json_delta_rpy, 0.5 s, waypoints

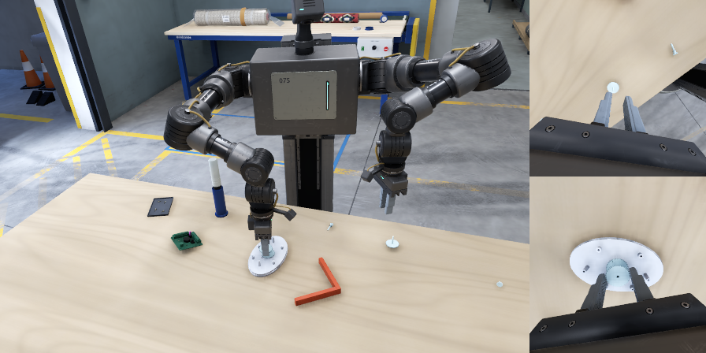R 499 -108 44, 0 0 -100, 99 10 0, 41. L 433 248 153, 0 -2 -100, -93 -36 1, 21. Base. Camera 1415 72 865, -84 -15 -52, -13 99 -7

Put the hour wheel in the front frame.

{"right": {"position": {"x": 0.1, "y": 1.1, "z": -0.6}, "rotation": {"roll": 0.1, "pitch": 0.0, "yaw": 0.0}, "grip": 0.28}, "left": {"position": {"x": -2.0, "y": 2.9, "z": -0.8}, "rotation": {"roll": 1.4, "pitch": 0.1, "yaw": -1.2}}}
